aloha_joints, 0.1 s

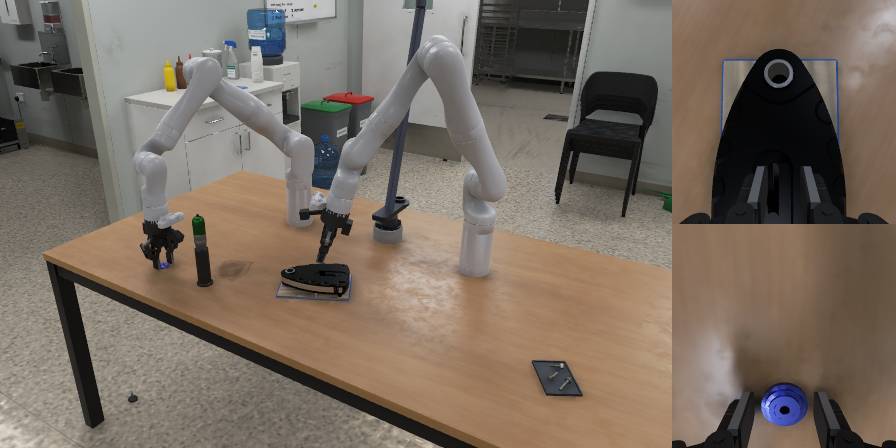R joints -23 49 -9 89 10 43 100, 559 -491 24, 0 0 -100, 100 0 0, 42. L joints 24 31 -25 114 19 22 2, 391 -8 109, 13 -26 -96, -89 -46 0, 24. Camera 1561 783 844, -77 -49 -42, -54 84 0
[0.415, 0.541, -0.433, 1.992, 0.333, 0.385, 0.040, 0.28, -0.404, 0.854, -0.154, 1.560, 0.172, 0.744, 1.749, 0.50]

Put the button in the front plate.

[0.415, 0.541, -0.433, 1.992, 0.333, 0.385, 0.040, 0.28, -0.404, 0.854, -0.154, 1.559, 0.172, 0.744, 1.749, 0.34]
